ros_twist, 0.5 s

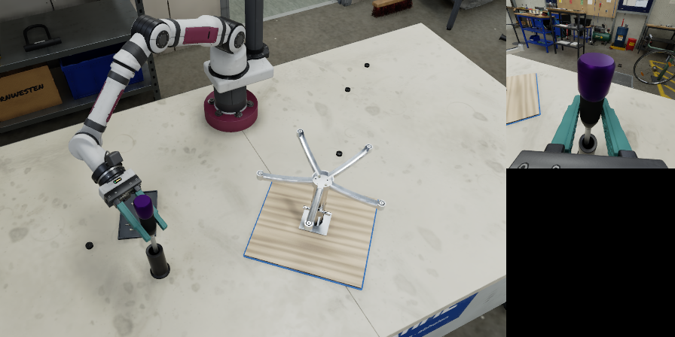R 457 -372 191, 88 29 -38, 32 -95 0, 31. Camera 1041 -421 1014, -59 28 -75, 43 90 0

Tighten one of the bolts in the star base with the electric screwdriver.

twist: {linear: {x: 0.055, y: 0.151, z: 0.083}, angular: {x: 0.00, y: 0.00, z: 0.23}}
gripper: {position: 0.000}
